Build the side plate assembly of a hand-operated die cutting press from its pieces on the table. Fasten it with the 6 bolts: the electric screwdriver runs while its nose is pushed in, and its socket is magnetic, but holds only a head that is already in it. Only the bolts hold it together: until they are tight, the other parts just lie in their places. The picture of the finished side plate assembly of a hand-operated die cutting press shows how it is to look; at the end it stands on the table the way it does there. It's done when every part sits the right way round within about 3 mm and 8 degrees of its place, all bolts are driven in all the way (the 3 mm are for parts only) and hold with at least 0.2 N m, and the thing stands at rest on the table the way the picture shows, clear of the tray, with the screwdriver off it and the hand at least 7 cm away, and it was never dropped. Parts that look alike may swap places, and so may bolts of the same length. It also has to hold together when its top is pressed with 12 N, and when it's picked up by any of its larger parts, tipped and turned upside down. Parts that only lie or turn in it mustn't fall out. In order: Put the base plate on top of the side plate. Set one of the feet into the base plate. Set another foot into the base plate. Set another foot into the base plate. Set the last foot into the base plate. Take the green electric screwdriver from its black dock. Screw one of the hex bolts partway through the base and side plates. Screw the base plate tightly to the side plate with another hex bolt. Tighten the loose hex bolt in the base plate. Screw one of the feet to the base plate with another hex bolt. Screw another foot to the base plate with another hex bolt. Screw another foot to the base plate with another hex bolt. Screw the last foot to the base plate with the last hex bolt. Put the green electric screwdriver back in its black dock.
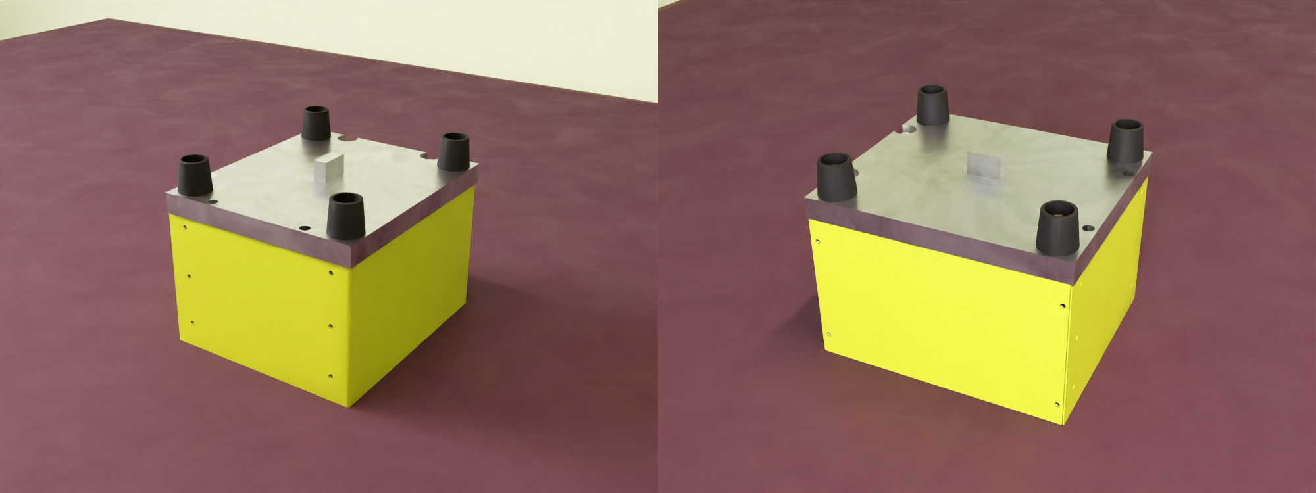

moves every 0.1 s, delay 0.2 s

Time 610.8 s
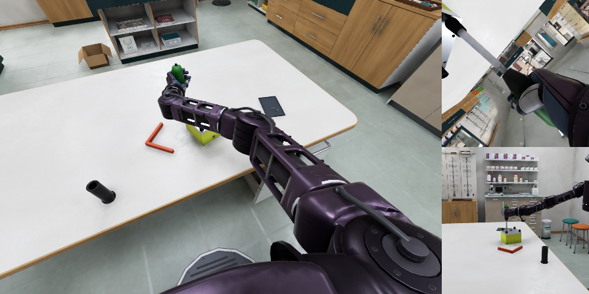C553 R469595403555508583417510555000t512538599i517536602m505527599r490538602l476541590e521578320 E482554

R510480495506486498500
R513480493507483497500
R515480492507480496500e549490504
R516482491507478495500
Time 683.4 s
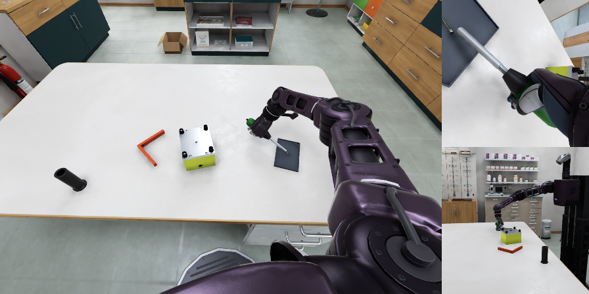C553 R539647378489587548446535423000t511538599i517535602m505527599r490538602l476541591e566571318 E482554

R503495502502504502500
R503496502501503502500
R503496501501503502500
R503496501502503502500
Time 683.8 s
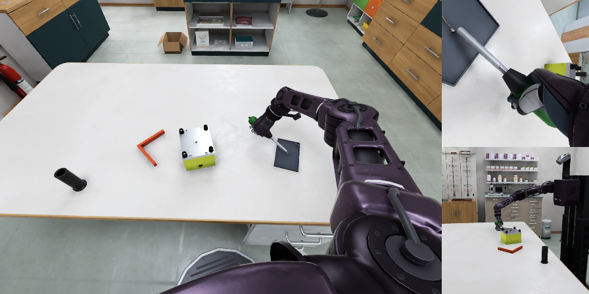C553 R541645380488585551441535427000t511538599i517535602m505527599r490538602l476541591e568570317 E482554

R503495501502503503500
R504495502502503503500
R503495502502504502500
R504496502502504502500
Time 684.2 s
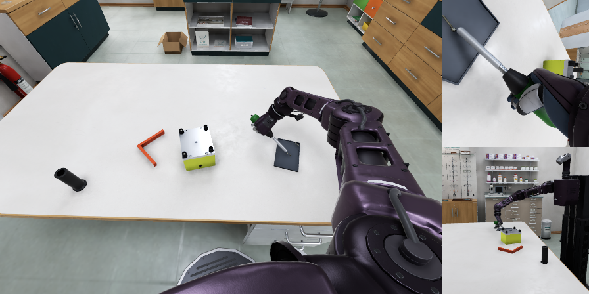C553 R542645381487584553437534430000t511538599i517535602m505527599r490538602l476541591e570571316 E482554

R504496501502503502500e503497499
R504495502502503502500
R503495502502503502500
R503496501501503503500
